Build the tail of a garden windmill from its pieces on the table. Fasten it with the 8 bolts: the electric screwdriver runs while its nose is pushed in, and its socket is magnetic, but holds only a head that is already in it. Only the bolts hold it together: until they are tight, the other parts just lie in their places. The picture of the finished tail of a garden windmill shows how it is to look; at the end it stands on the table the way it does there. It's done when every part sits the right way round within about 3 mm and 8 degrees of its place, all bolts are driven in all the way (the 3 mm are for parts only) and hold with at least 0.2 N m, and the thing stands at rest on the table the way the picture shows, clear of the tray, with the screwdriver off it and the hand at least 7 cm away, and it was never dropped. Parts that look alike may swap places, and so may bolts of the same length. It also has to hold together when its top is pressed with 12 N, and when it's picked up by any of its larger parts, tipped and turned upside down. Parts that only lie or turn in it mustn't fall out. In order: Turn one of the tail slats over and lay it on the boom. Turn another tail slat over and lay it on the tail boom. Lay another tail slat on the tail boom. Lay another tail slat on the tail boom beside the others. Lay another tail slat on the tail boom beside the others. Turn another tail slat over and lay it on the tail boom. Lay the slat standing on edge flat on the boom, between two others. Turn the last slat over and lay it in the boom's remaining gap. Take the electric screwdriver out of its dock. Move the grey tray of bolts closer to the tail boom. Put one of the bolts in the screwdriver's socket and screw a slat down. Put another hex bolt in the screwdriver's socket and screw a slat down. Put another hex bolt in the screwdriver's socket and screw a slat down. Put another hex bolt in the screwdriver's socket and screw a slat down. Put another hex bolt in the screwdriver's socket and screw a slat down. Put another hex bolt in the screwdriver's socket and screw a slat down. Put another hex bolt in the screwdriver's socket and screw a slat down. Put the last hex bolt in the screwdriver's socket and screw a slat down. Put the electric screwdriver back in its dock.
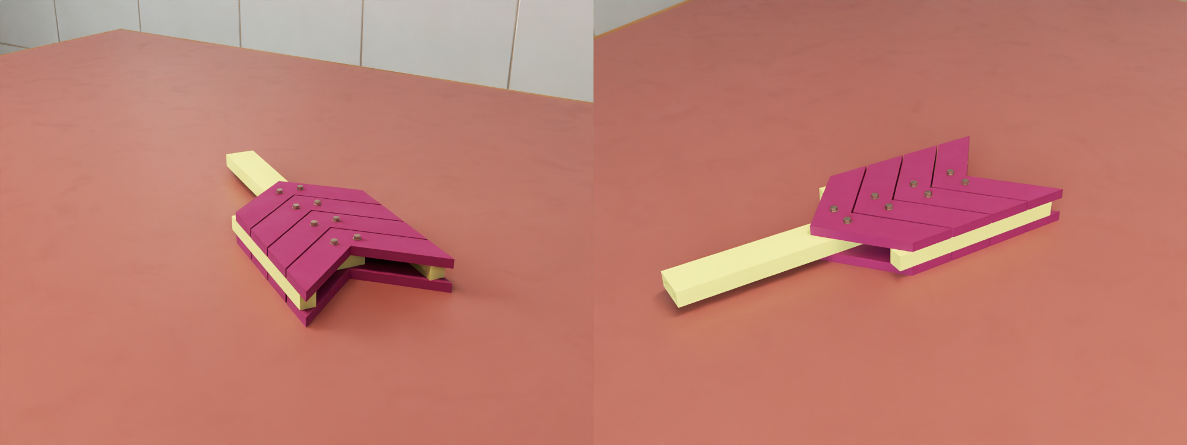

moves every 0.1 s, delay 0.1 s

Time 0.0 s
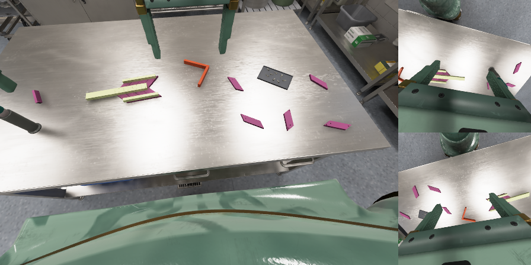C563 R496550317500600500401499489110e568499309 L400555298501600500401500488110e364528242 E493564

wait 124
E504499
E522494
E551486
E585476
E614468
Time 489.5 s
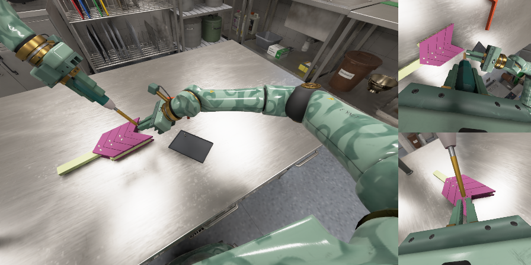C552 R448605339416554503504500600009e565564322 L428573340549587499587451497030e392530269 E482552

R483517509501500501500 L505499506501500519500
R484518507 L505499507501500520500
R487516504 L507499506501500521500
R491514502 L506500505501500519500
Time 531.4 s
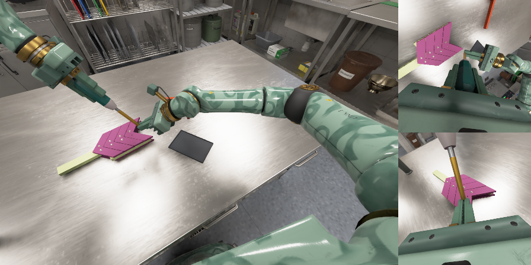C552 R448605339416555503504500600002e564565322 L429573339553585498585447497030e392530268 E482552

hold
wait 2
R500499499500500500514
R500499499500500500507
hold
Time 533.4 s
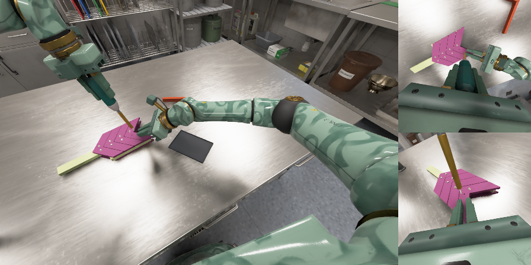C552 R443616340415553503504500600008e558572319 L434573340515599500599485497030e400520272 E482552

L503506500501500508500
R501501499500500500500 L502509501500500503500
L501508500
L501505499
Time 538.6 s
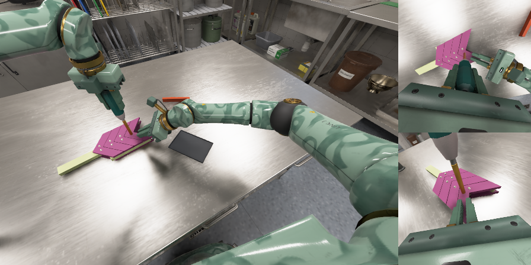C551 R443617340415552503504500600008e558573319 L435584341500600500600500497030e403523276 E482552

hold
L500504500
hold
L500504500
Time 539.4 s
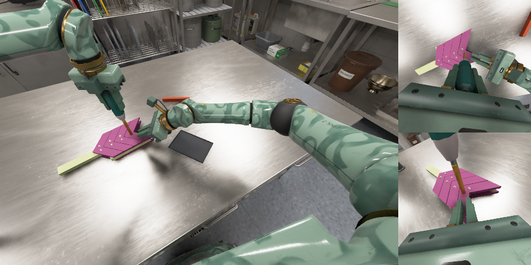C551 R443617340415552503504500600008e558573319 L435585341500600500600500497030e403523276 E482552

hold
hold
hold
hold
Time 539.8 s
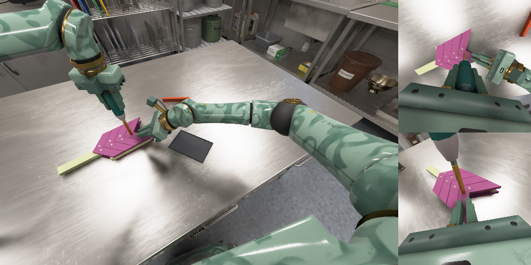C551 R443617340415553503504500600008e558573319 L435585341500600500600500497030e403523276 E482552

hold
hold
L500505500
hold
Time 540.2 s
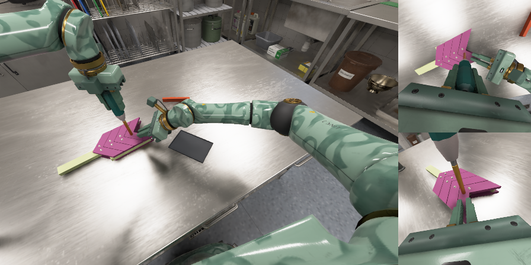C551 R443617340415552503504500600008e558573319 L435585341500600500600500497030e403523276 E482552

L500504500
hold
hold
hold
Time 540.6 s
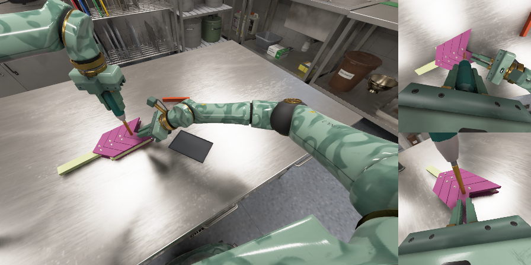C551 R443617340415552503504500600008e558573319 L435585341500600500600500497030e403523276 E482552

L500505500
hold
hold
hold
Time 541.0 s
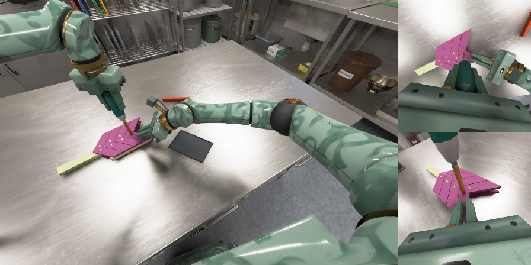C551 R443617340415553503504500600008e558573319 L435585341500600500600500497030e403523276 E482552

hold
hold
hold
hold
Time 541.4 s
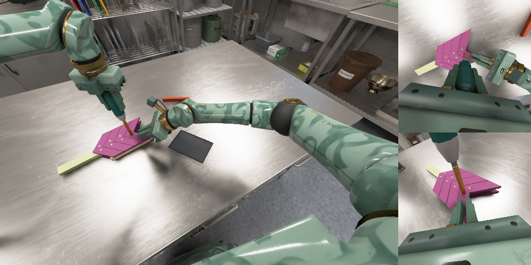C551 R443617340415552503504500600008e558573319 L435585341500600500600500497030e403523276 E482552

L500505500
hold
hold
hold
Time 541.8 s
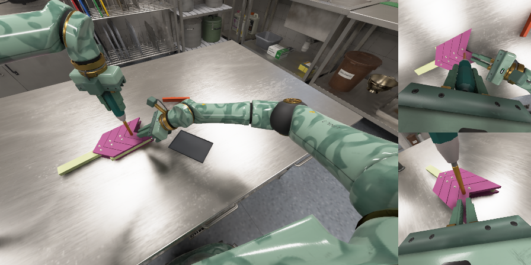C551 R443617340415553503504500600008e558573319 L435585341500600500600500497030e403523276 E482552

hold
hold
hold
hold
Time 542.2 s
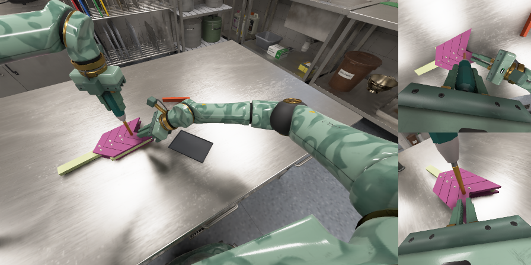C551 R443617340415553503504500600008e558573319 L435585341500600500600500497030e403523276 E482552

hold
hold
hold
hold
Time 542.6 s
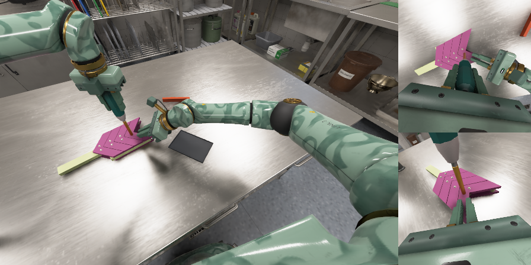C551 R443617340415553503504500600008e558573319 L435585341500600500600500497030e403523276 E482552

hold
hold
hold
hold
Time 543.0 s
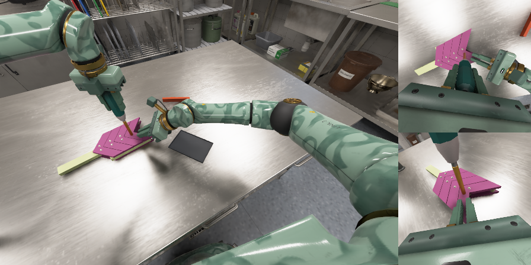C551 R443617340415553503504500600008e558573319 L435585341500600500600500497030e403523276 E482552

hold
hold
hold
hold
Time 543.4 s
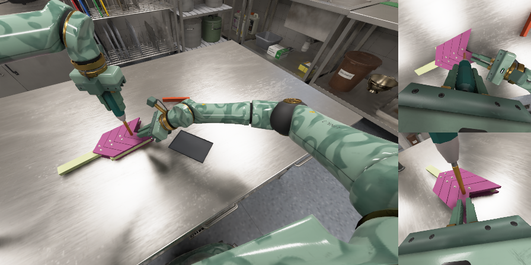C551 R443617340415553503504500600008e558573319 L435585341500600500600500497030e403523276 E482552

hold
hold
hold
hold
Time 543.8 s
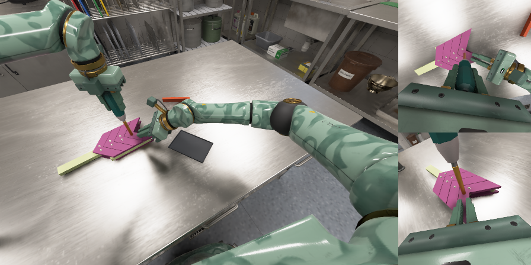C551 R443617340415553503504500600008e558573319 L435585341500600500600500497030e403523276 E482552

hold
hold
hold
hold
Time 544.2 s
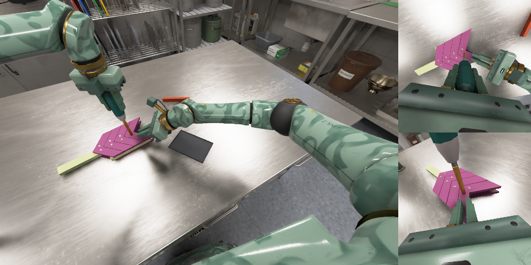C551 R443617340415553503504500600008e558573319 L435585341500600500600500497030e403523276 E482552

hold
hold
hold
hold
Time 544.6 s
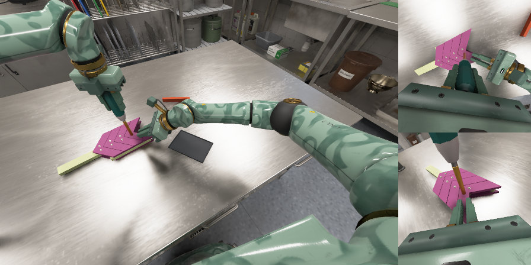C551 R443617340415553503504500600008e558573319 L435585341500600500600500497030e403523276 E482552

hold
hold
hold
hold
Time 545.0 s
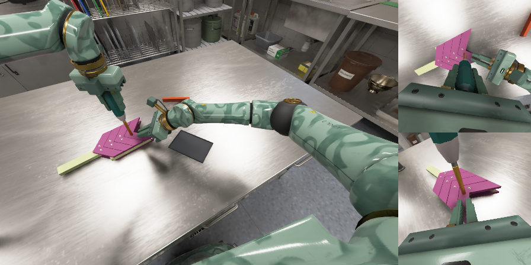C551 R443617340415553503504500600008e558573319 L435585341500600500600500497030e403523276 E482552

hold
hold
hold
hold
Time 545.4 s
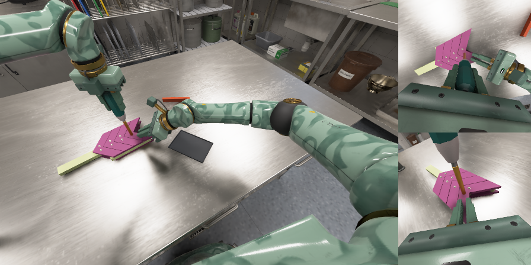C551 R443617340415553503504500600008e558573319 L435585341500600500600500497030e403523276 E482552

hold
hold
hold
hold
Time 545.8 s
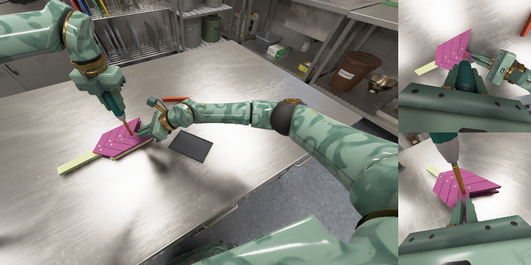C551 R443617340415553503504500600008e558573319 L435585341500600500600500497030e403523276 E482552

hold
hold
hold
hold
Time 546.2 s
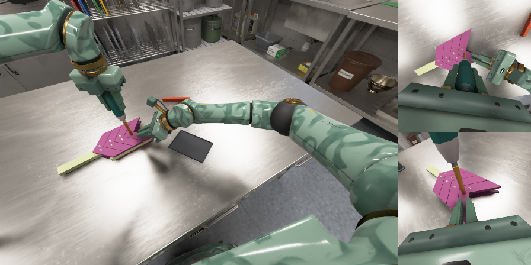C551 R443617340415553503504500600008e558573319 L435585341500600500600500497030e403523276 E482552

hold
hold
L500503500
L499500499
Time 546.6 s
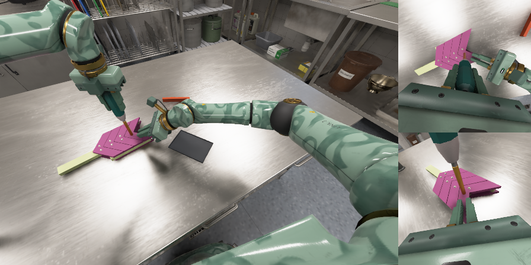C551 R443617340415553503504500600008e558573319 L435585341500600500600500497030e403523276 E482552

L499497499
L499493499
L500489500
R501501499 L500481500
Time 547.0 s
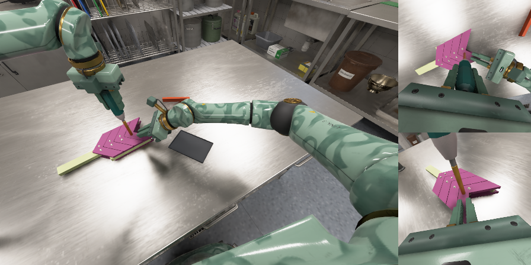C552 R443617340415552503504500600008e558573319 L435583340501600500600499497030e403523275 E482552

R503499498 L501477499
R508494499 L501471499
R514487500 L501465499
R521482499 L501462499
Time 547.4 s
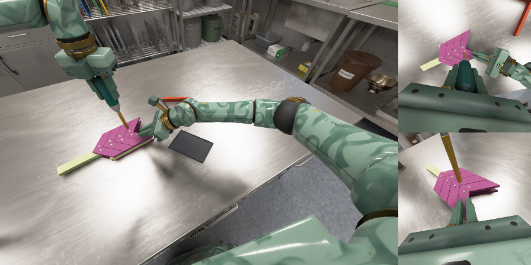C552 R446616340415553503504500600008e560572319 L435572340500600500600500497030e405517274 E482552

R526480498500500500540e528486504 L501463500
R531478497500500500540 L500471500
R535475497499500500534 L500481500
R536474497495503498500 L500490499
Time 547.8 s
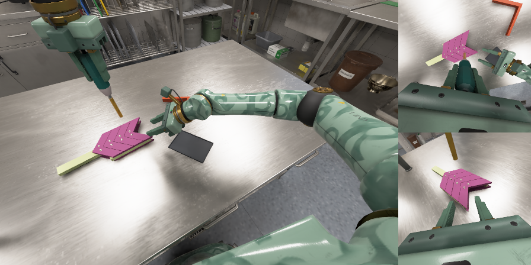C552 R458606339415553504505500600049e572566320 L435558340500600500600500497030e408509273 E482552

R536475496490506496500
R537479492483512492500 L500499499
R538482489475518489500
R538484488472523487500
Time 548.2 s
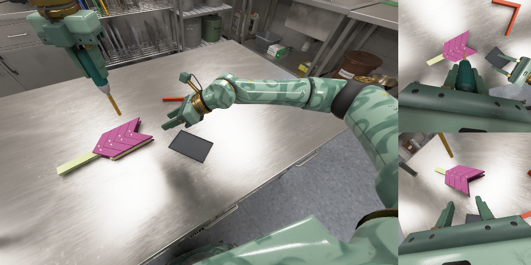C552 R475596337421561504520519596049e587558318 L435557340500600500600500497030e408508273 E482552

R538486488471526486500
R540487488471529485500e519477494
R542487487472532485500
R543487487474534485500
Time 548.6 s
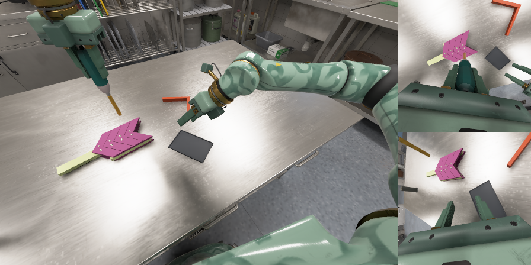C552 R492590332437577504561547564049e597548315 L435557340500600500600500497030e408508273 E482552

R541487488477533485500
R540486488478535485500
R540486487480537484500
R541486487483538484500
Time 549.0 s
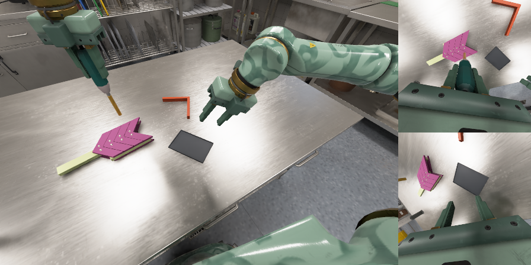C552 R510585326457590503590543505049e604541311 L435557340500600500600500497030e408508273 E482552

R540486487486538485500e510483492
R540486487488539485500
R542485488489541484500
R540485489492538485500
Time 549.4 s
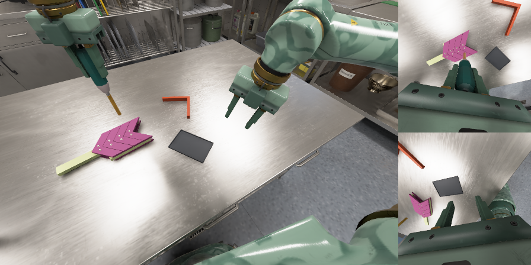C552 R528578320480598502582518445049e610534306 L435556340500600500600500497030e408507273 E482552

R534487489495532487500
R524490492496524489500
R516493495498517492500
R509496497499509496500
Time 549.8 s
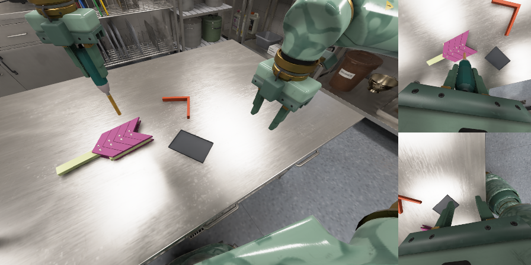C552 R541573317498600500552501415049e613530303 L435556340500600500600500497030e408507273 E482552

R503498498
R500499499500501499500
hold
hold
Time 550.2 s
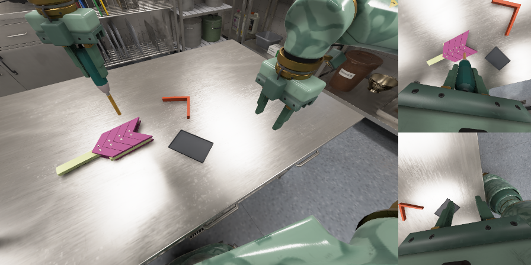C552 R543572316500600500547500412049e613530303 L435556340500600500600500497030e408507273 E482552

hold
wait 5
B500500505
B500500519
R500499499 B500499536
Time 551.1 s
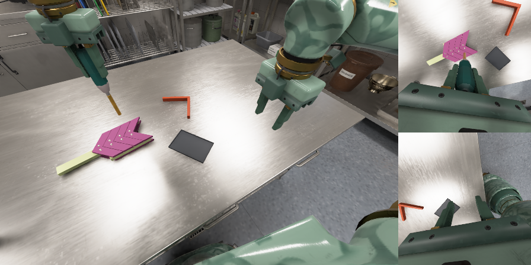C552 R543572316500600500547500412049e613529303 L435556340500600500600500497030e408507273 E482552

B501498547
B501498548
B500499539
B500500522
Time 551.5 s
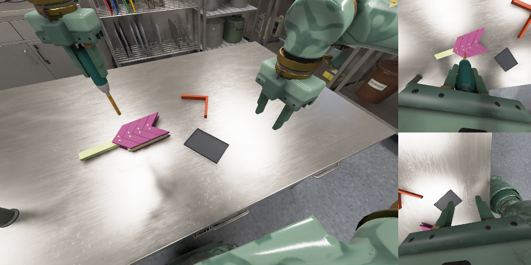C552 R543572316500600500547500412049e613529303 L435556340500600500600500497030e409507273 E482552

hold
hold
hold
hold
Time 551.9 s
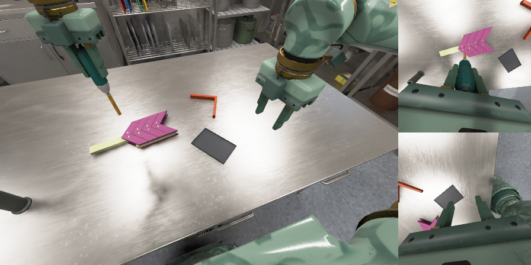C552 R543572316500600500547500412049e613529303 L435556340500600500600500497030e408507273 E482552

hold
hold
hold
hold
hold
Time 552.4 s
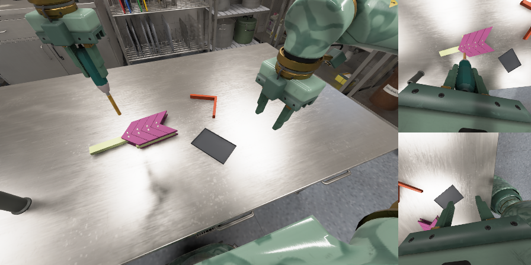C552 R543572316500600500547500412049e613529303 L435556340500600500600500497030e408507273 E482552

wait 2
E504500
E522500
E551500
E585500
E613500
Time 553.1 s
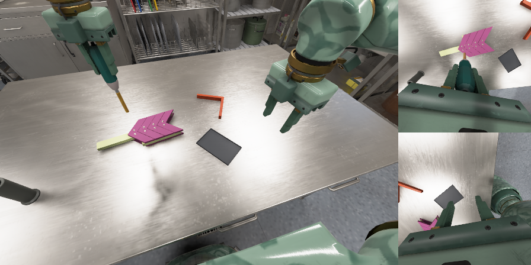C552 R550572312500600500540500408049e619529293 L445556345500600500599500489030e412507280 E486552

E629500
E631500
E620500
E595500
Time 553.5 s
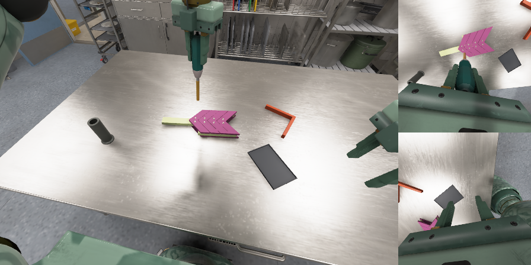C552 R583572277500600500488500401049e633529226 L508556357500600500580500441030e448507318 E516552

E561500
hold
hold
hold
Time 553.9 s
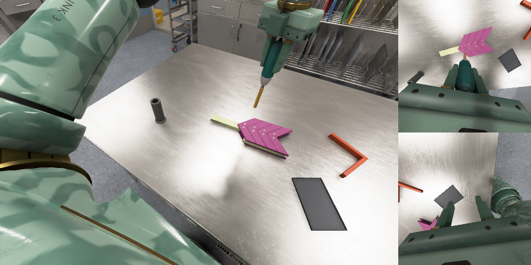C552 R593572247500600500456500410049e623529182 L549556348500600500557500418030e479507330 E535552

hold
hold
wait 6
L497498500500499500500
L492498501500495500500
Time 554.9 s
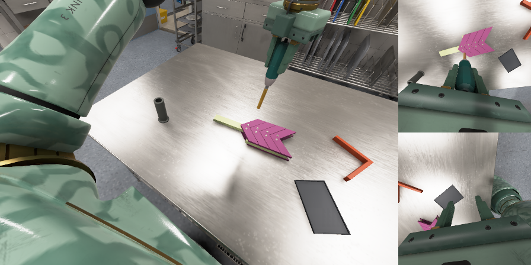C552 R593572246500600500455500411049e623529181 L550556347500600500556500417030e480507330 E536552

L484498502500490500500
L473497505500483500500
L463497508500477500500
L456497509500473500500
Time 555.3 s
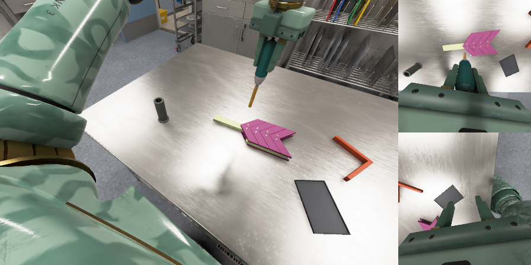C552 R593572246500600500455500411049e623529181 L541556349501600500571500430030e472507333 E536552

L452497510500470501500
L451496511499469501500
L451496511500468501500
L451496510500469501500
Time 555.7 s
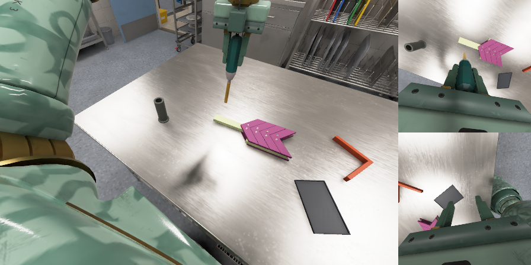C552 R593572246500600500455500411049e623529181 L520555354500600500595500469030e452507337 E536552

L451496510500470500500
L450497510500472500500
L450499510500477501500
L454499508499484501500
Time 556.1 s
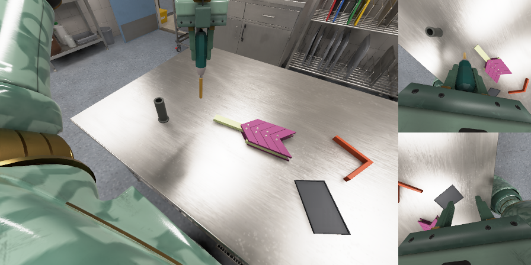C552 R593572246500600500455500411049e623530181 L499554359500600501599500512030e433510336 E536552

L458498507499491501500
L461498507
L462498507
L462498507
